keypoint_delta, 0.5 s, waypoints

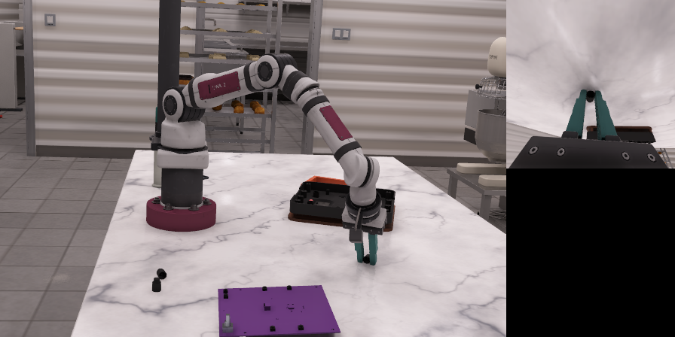R 264 484 1329, 20 87 46, -91 -1 40, 15. Camera 498, 1 22 97, 100 -5 0

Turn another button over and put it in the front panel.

R498407610474525442484527436
